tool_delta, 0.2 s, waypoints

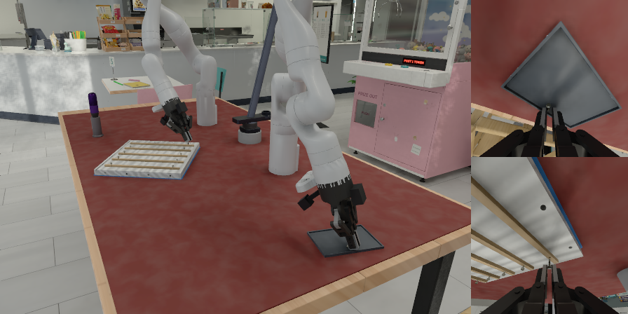R -191 425 1319, 44 83 -34, 60 1 80, 6. L 264 458 675, 34 92 -20, 50 0 87, 8. Camera 489, 0 36 93, 100 0 0

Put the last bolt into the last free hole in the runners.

R500501500500500500494 L501500502500500500492
